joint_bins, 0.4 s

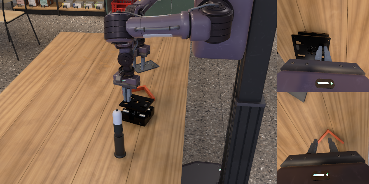R joints 85 55 -109 112 -69 -11 71, 402 -236 131, 0 0 -100, -96 28 0, 36. L joints 89 9 -120 94 -61 -4 69, 413 18 98, 2 2 -100, 96 -27 1, 7. Torso joints 800. Base. Camera 144 1197 896, 15 -83 -53, -99 -17 -3

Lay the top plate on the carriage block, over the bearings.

127 127 128 127 129 127 128 84 119 123 126 127 134 123 130 0 130 128 128 128
